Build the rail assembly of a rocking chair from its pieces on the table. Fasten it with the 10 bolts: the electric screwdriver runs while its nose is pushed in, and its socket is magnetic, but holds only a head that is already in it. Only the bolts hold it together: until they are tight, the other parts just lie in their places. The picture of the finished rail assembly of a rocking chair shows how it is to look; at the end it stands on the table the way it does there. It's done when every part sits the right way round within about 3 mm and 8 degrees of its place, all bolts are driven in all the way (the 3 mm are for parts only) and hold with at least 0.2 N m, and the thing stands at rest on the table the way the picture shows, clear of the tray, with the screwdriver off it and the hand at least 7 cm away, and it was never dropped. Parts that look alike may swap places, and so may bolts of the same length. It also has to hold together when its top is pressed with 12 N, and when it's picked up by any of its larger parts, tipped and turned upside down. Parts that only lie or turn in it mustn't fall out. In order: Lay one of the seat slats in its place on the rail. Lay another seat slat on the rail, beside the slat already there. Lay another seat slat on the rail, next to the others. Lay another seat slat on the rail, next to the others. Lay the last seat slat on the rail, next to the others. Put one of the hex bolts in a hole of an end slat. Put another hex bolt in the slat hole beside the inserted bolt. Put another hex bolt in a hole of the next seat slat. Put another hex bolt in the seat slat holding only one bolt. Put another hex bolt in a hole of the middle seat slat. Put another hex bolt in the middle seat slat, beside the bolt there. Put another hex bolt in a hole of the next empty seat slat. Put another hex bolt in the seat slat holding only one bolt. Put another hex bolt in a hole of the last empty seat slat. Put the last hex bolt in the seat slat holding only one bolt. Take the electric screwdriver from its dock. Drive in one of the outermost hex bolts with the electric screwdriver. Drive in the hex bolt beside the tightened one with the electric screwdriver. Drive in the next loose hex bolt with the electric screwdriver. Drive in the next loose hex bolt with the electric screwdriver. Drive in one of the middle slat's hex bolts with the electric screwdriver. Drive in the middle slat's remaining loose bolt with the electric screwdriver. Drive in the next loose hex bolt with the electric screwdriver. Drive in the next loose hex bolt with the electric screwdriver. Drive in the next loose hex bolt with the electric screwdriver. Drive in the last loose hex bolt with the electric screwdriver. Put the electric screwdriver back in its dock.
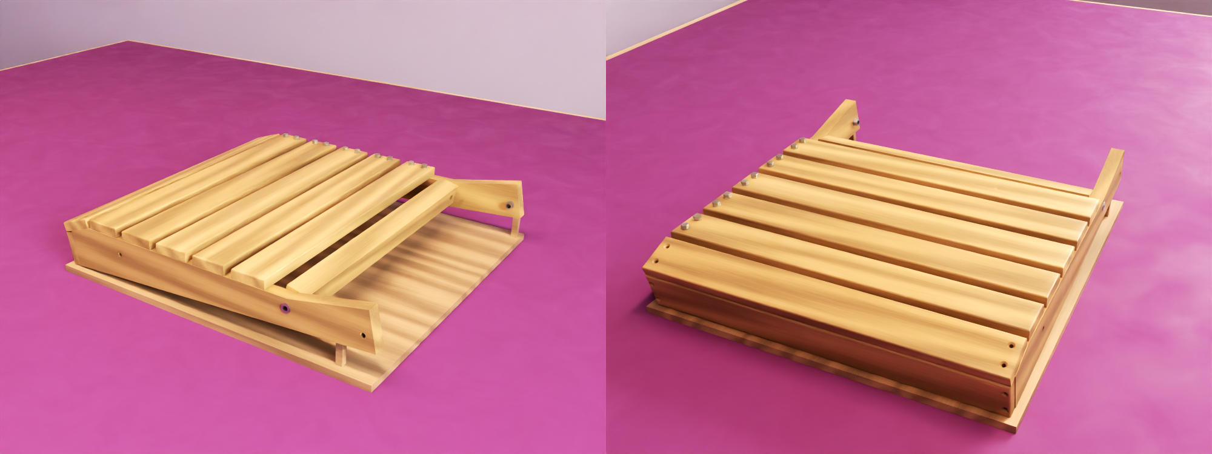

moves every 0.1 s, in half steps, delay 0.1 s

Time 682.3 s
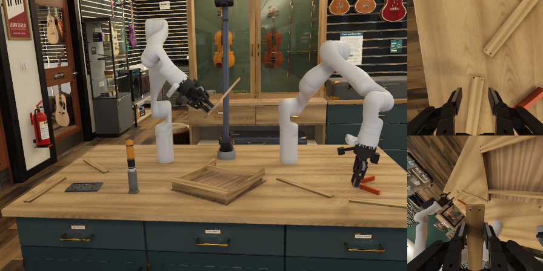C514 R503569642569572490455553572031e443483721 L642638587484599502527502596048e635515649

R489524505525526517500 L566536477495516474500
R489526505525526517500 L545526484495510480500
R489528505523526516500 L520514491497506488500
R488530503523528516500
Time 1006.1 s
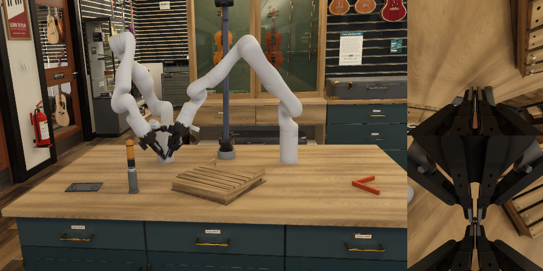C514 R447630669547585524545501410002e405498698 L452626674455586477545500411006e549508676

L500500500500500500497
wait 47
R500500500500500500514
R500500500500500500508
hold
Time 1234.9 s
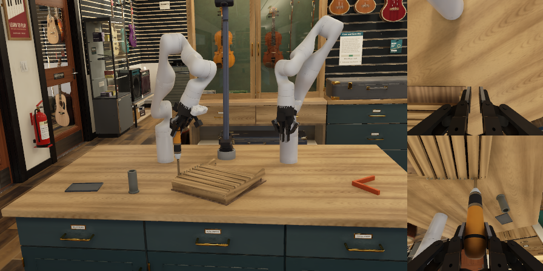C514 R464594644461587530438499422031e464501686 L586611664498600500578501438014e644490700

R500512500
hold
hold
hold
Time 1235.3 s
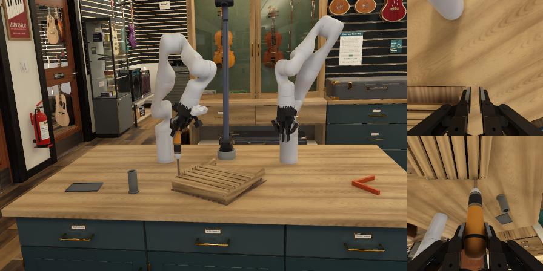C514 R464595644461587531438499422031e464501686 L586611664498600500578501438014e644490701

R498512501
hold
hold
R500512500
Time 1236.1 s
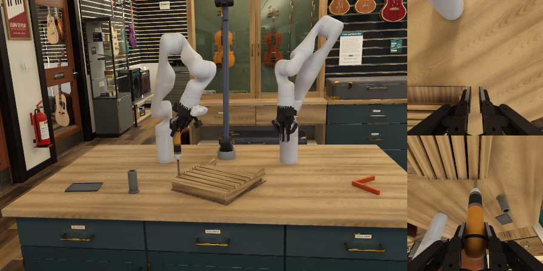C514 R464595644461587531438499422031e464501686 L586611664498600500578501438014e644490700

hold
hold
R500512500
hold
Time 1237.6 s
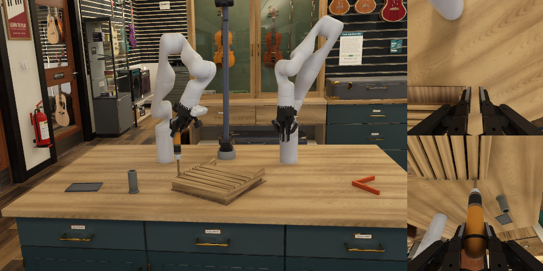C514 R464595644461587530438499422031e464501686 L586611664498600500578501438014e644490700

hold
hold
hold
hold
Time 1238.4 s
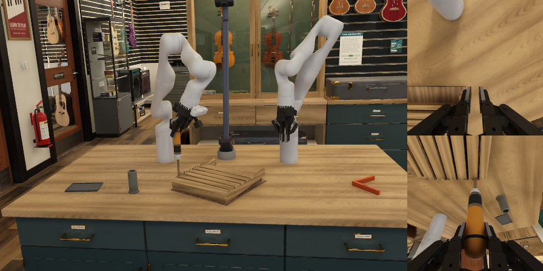C514 R464595644461587530438499422031e464501686 L586611664498600500578501438014e644490700

hold
hold
hold
hold
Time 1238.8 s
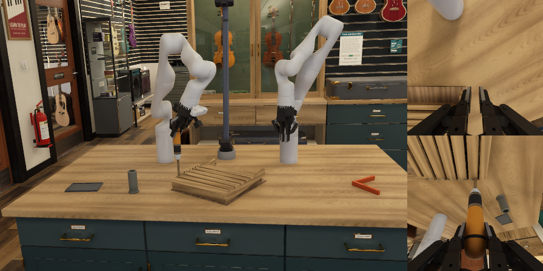C514 R464595644461587530438499422031e464501686 L586611664498600500578501438014e644490700

hold
hold
hold
hold
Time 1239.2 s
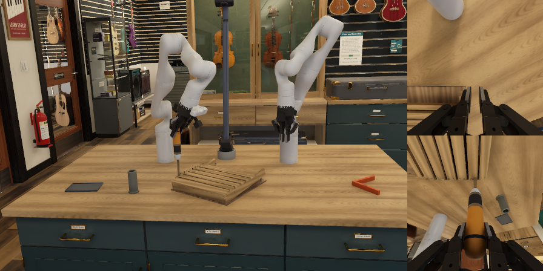C514 R464595644461587530438499422031e464501686 L586611664498600500578501438014e644490700

hold
hold
hold
hold
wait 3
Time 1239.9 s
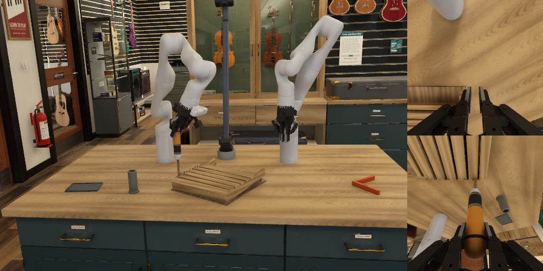C514 R464595644461587530438499422031e464501686 L586611664498600500578501438014e644490700

hold
hold
hold
hold
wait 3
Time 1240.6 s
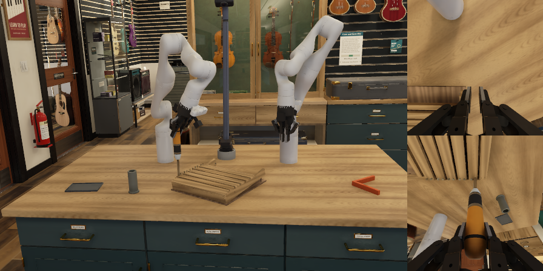C514 R464595644461587530438499422031e464501686 L586611664498600500578501438014e644490700

hold
hold
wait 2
R501508502
R503504501
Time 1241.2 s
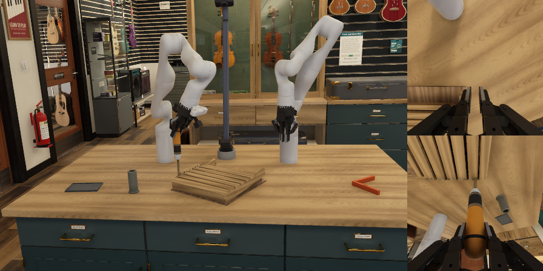C514 R464595644461587530438499422031e464501686 L586611664498600500578501438014e644490700

R503496501
R503490501
R502480505
R506466508504500498500
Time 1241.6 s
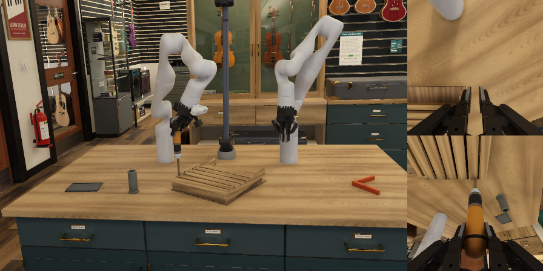C514 R464594644460587530438499422031e464501686 L586611664498600500578501438014e644490700

R509460511
R508470512504500500500
R507482510
hold
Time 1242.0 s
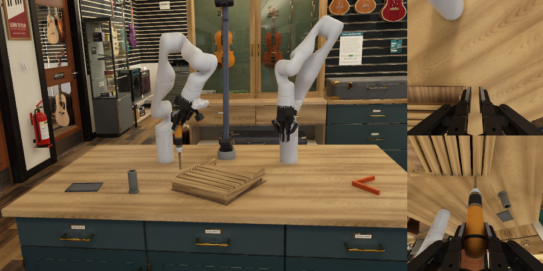C514 R465588646461586532438501422031e464499688 L586611664498600500578501438014e644490700

hold
hold
R500498500
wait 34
R499500498
R499508498
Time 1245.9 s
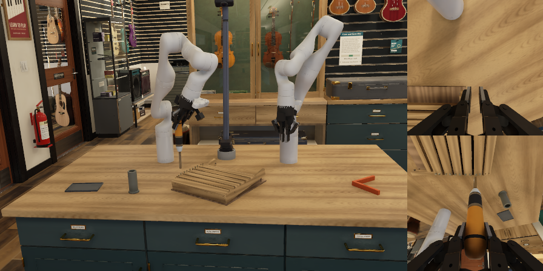C514 R466587646461586532438501422031e464499688 L586611664498600500578501438014e644490700

R500516496
R500520496
R501516497
R499510498
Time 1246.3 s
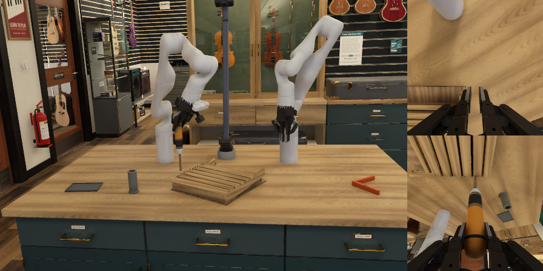C514 R466590646461586533438501422031e464500687 L586611664498600500578501438014e644490700

R500506500
R500506500
hold
R500504500
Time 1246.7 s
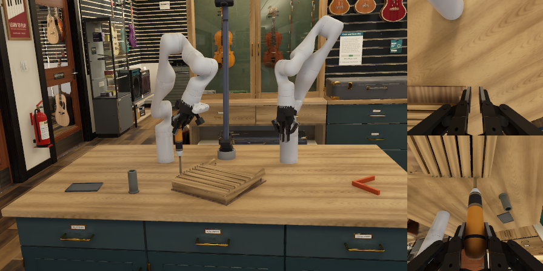C514 R466592646461586532438501422031e464500687 L586611664498600500578501438014e644490700

R500506500
hold
R500506500
hold
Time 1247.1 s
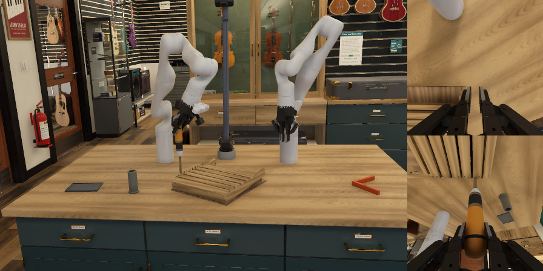C514 R466592646461586532438501422031e464501687 L586611664498600500578501438014e644490700

R500506500
hold
R500506500
hold
R501508502
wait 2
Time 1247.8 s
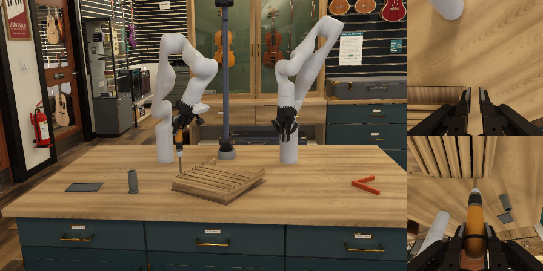C514 R466593646461586532438501422031e464501686 L586611664498600500578501438014e644490700

hold
R497508499
R496510502
R501510502
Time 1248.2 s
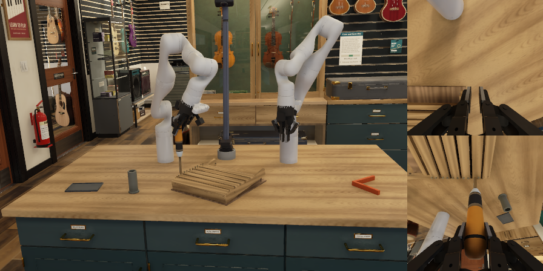C514 R465593645461586532438501422031e464500687 L586611664498600500578501438014e644490700

R501510502
R498512501
R497514503
R500516504
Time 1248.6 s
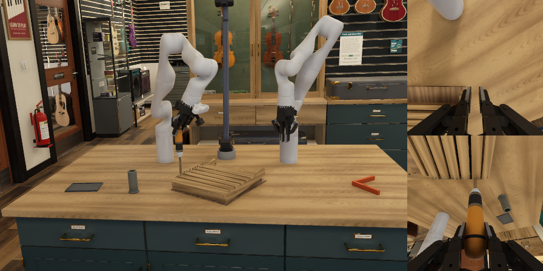C514 R465593645461586531438500422031e464500687 L586611664498600500578501438014e644490700

hold
hold
hold
hold
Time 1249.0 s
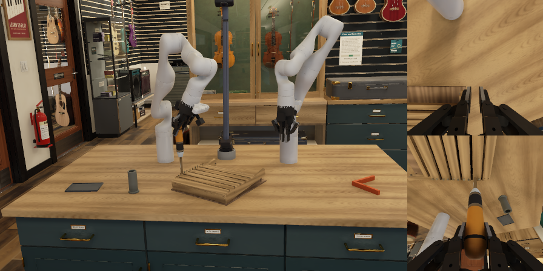C514 R466593645462587531438500422031e464500687 L586611664498600499578501438014e644490700

hold
hold
hold
hold
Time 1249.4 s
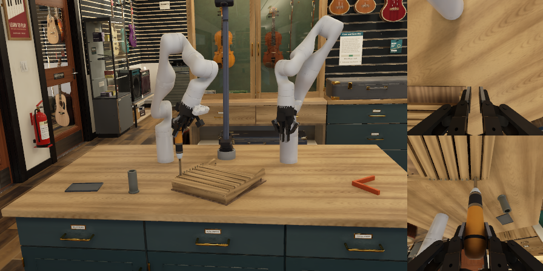C514 R465595645461587530438499422031e464500687 L586611664498600500578501438014e644490700

hold
hold
R502506504
hold
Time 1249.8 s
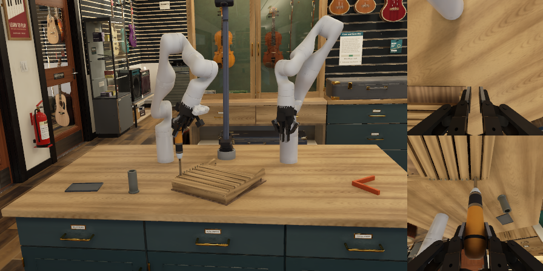C514 R465595645461587530438499422031e464500687 L586611664498600500578501438014e644490700

hold
hold
hold
R499506503
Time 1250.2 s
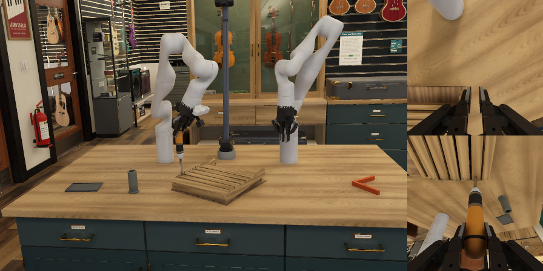C514 R466595645461587531438501422031e465501687 L586611664498600500578501438014e644490700

hold
hold
R499506503
hold
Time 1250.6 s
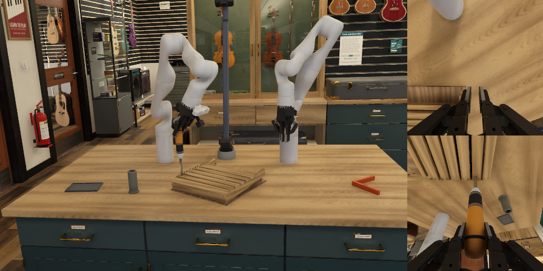C514 R466595645461587531438501422031e464501686 L586611664498600500578501438014e644490700

hold
R499508503
hold
hold
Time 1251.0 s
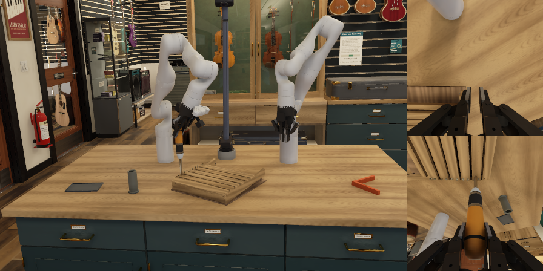C514 R466595645461587531438500422031e465501686 L586611664498600500578501438014e644490700

hold
R502508504
hold
R504508505
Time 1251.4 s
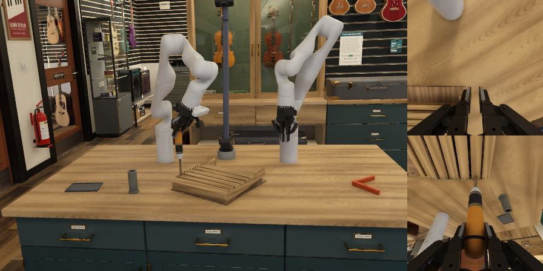C514 R465595645460586532437500422031e465501686 L586611664498600500578501438014e644490700

R503508503
hold
hold
hold
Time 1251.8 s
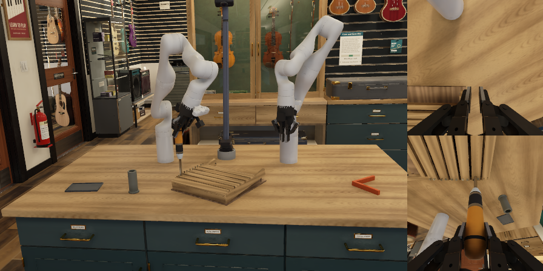C514 R465595645460586531438500422031e465501686 L586611664498600500578501438014e644490700

hold
hold
R498510501
hold
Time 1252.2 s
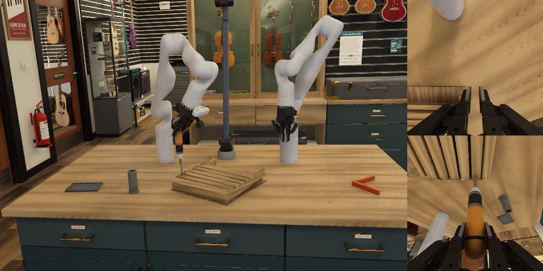C514 R465595645461586532438500422031e465501686 L586611664498600500578501438014e644490700

hold
hold
Re508504499
R503510503
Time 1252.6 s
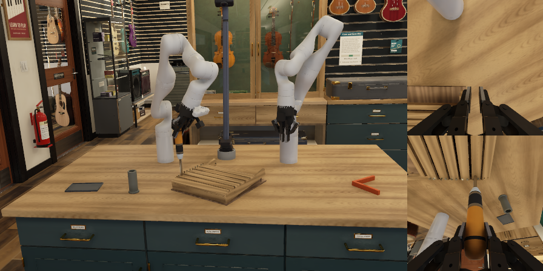C514 R465596645460586532438500422031e465501686 L586611664498600500578501438014e644490700

R503510503
hold
R501510502
hold
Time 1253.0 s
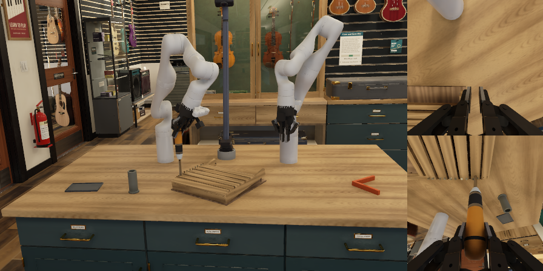C514 R466596645460586531438500422031e466501686 L586611664498600500578501438014e644490700

hold
hold
hold
hold
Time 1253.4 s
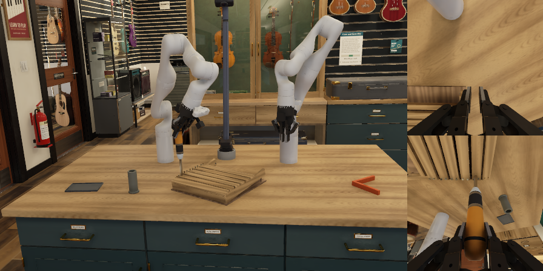C514 R465596645460586532438500422031e466501686 L586611664498600500578501438014e644490700

hold
hold
hold
hold
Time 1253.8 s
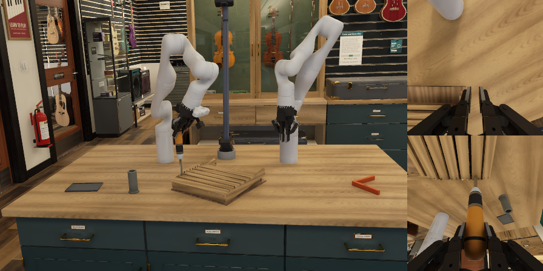C514 R465596645460586532438500422031e466501686 L586611664498600500578501438014e644490700

hold
hold
R503504501
R503498501
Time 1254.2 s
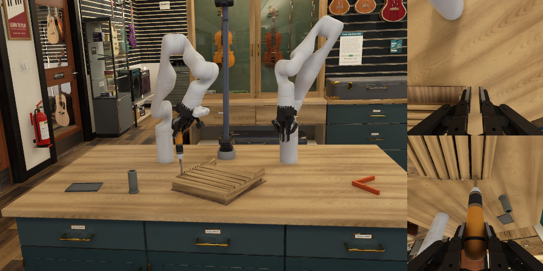C514 R465596645460586532438500422031e466501686 L586611664498600500578501438014e644490700

R503494501
R503488501
R501478502
R498464501
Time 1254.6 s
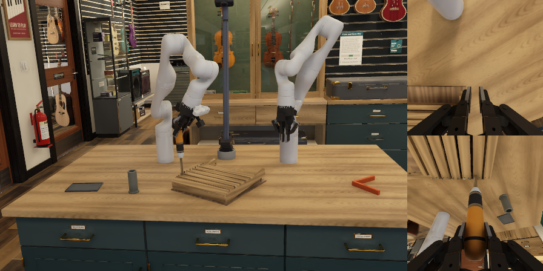C514 R466594646461586533438501422031e466501686 L586611664498600500578501438014e644490700

R496462502
R496472502
R497484503
hold
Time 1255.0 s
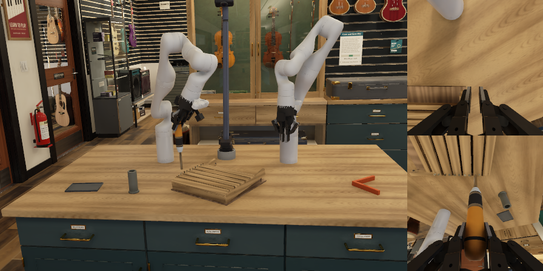C514 R465588646461586532438501422031e465499688 L586611664498600500578501438014e644490700

hold
R502498499
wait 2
R500498500
hold
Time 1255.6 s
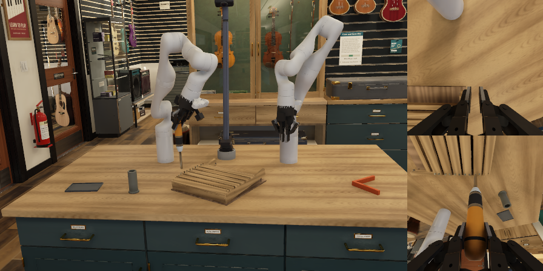C514 R465587646461586532438501422031e465499688 L586611664498600500578501438014e644490700

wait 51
R500498500501500502500
R501500502502500504500
R502502504502500505500
R501500502502500505500
hold
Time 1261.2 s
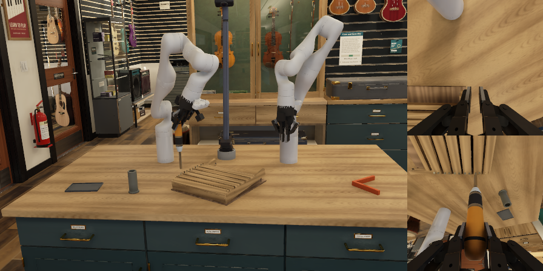C514 R465588647459585533438501422031e466500688 L586611664498600500578501438014e644490700

R502498499
hold
hold
hold
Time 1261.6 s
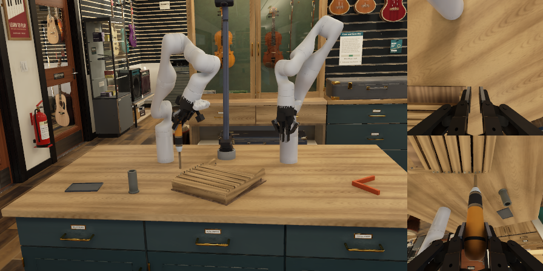C514 R466588647458584534438500422031e466501687 L586611664498600500578501438014e644490700

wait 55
R500500500
R500506500
R502514499
R502518499
R502516499
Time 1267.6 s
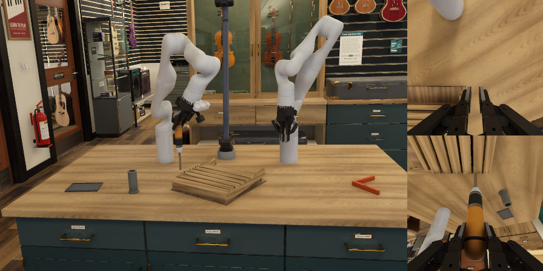C514 R466589647458584534438500422031e467501687 L586611664498600500578501438014e644490700

R502510499
R502506499
R500504500
R500504500
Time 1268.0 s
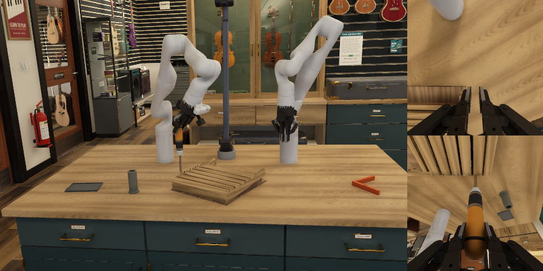C514 R466592646458584534438500422031e467502686 L586611664498600500578501438014e644490700

R500502500
R500500500
hold
R500502500
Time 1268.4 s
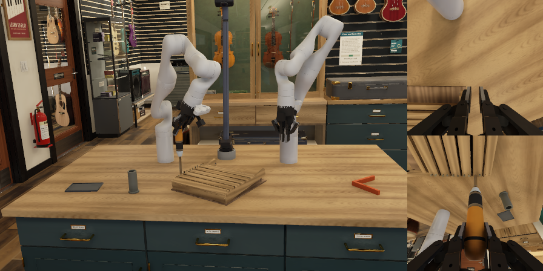C514 R466593646458584534438500422031e467502686 L586611664498600500578501438014e644490700

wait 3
R500504500
hold
R499504503
R499504503
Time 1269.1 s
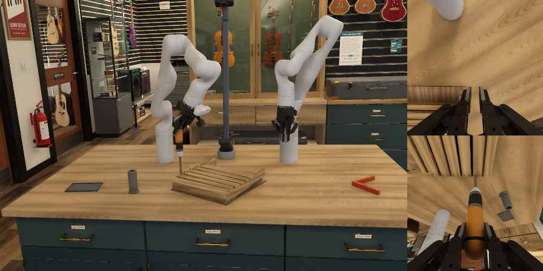C514 R466593646458584534438500422031e467502686 L586611664498600500578501438014e644490700

hold
R500506500
hold
R500506500
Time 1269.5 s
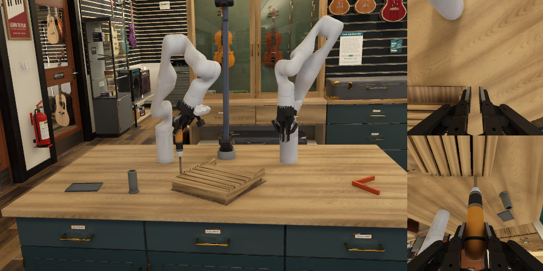C514 R466593647458584533438500422031e467502686 L586611664498600500578501438014e644490700

hold
R500506500
hold
hold
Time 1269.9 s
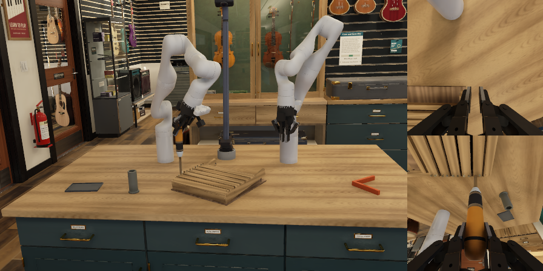C514 R466593646458584534438500422031e467502686 L586611664498600500578501438014e644490700

R500506500
hold
R500508500
hold
